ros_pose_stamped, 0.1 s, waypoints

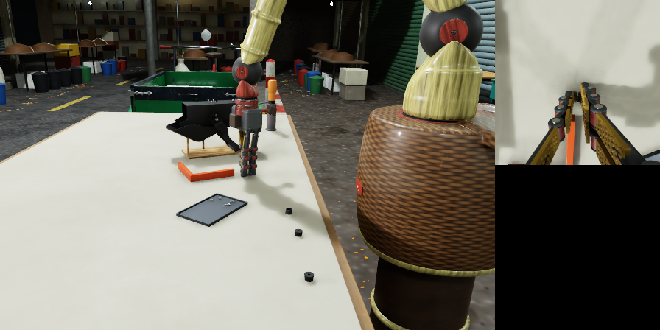R 493 -149 19, 0 0 -100, -53 85 0, 12. Base. Camera 467 969 400, 2 -95 -31, -100 -2 1
pose: {position: {x: 0.4933, y: -0.1487, z: 0.0192}, orientation: {x: 0.273, y: -0.962, z: 0.000, w: 0.000}}
gripper: {position: 0.0120}
base: {forward: 0.0000, left: 0.0000, turn_left: 0.000}

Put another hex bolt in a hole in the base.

pose: {position: {x: 0.4929, y: -0.1481, z: 0.0185}, orientation: {x: 0.273, y: -0.962, z: -0.002, w: 0.000}}
gripper: {position: 0.0002}
base: {forward: 0.0000, left: 0.0003, turn_left: 0.000}
